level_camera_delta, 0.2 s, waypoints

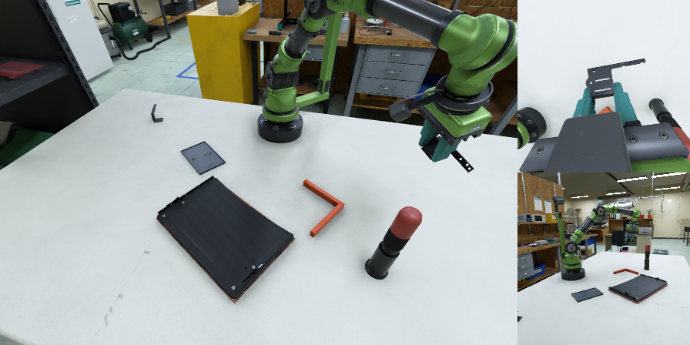R 342 313 394, 25 94 24, 23 18 -96, 32. Camera 542, -2 69 73, 100 2 0

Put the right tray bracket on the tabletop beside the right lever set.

R463488486507530501494
